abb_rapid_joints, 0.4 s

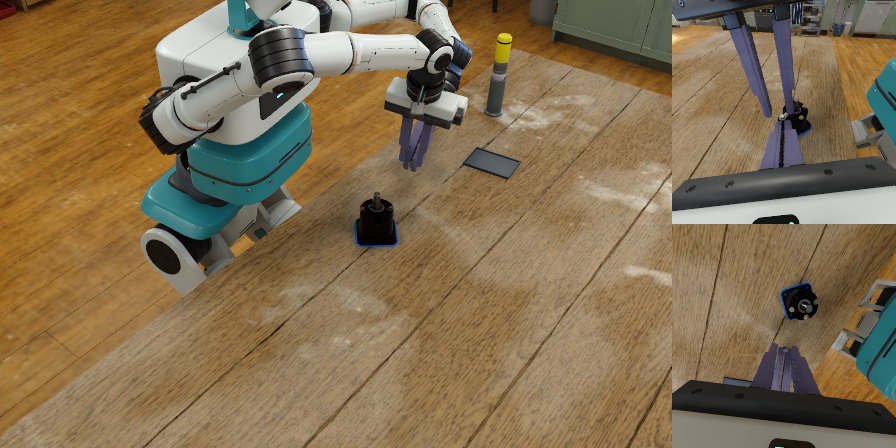R joints 129 4 -117 85 -36 70 146, 396 54 159, -14 15 -98, -99 -12 12, 25. L joints 79 67 -81 122 -57 48 -40, 386 76 125, 3 -82 -58, -99 -12 11, 4. Torso joints 229. Base. Camera 850 -1059 982, -38 67 -64, 87 49 0
T_ROB_R: MoveAbsJ [128.8,3.9,-117.5,85.5,-36.1,70.1,145.9], vmax, fine, tool0;
T_ROB_R: g_MoveTo 24.6;
T_ROB_L: MoveAbsJ [78.9,67.0,-81.1,121.7,-56.8,47.8,-39.9], vmax, fine, tool0;
T_ROB_L: g_MoveTo 3.7;
Set_torso [229.3];
Set_base [0.0,0.0,0.0];

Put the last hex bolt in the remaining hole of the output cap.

T_ROB_R: MoveAbsJ [128.4,3.3,-117.8,86.6,-36.5,68.4,146.8], vmax, fine, tool0;
T_ROB_R: g_MoveTo 12.0;
T_ROB_L: g_MoveTo 0.5;
Set_base [0.0,-0.1,0.0];
